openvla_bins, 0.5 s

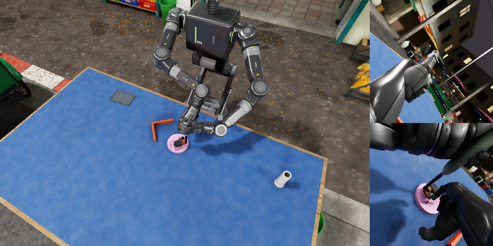R 29 26 1212, -12 65 75, -53 60 -60, 47, tips 15 4 123, 15 89 124, 6 43 74, -10 40 66, -21 39 59. L -34 -34 1054, -77 -61 18, 58 -56 59, 0, tips 69 -94 79, 21 -42 83, 6 -33 73, -11 -30 68, -28 -42 72. Base. Camera 1065, -1 -59 -81

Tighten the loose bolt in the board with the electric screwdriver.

128 128 128 128 128 128 124 128 128 128 128 128 128 128 128 128 128 128 128 128 128 128 128 128 128 128 128 128 0 128 128 128 128 128 128 128 128 128 128 128 128 128 128 128 128 128 128
